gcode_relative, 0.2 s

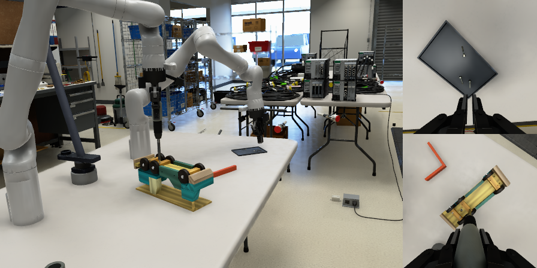R 371 -25 300, -1 0 -100, 48 -87 0, 35. L 572 584 69, 13 -2 -99, 10 100 0, 8. Camera 990 -1062 509, -39 89 -24, 92 39 -4

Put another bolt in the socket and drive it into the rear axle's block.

T1 G91 G1 X0.0 Y0.0 Z0.0 A0.0 B0.0 C0.0 S25.4
T2 G91 G1 X0.0 Y0.0 Z0.0 A0.0 B0.0 C0.0 S9.0
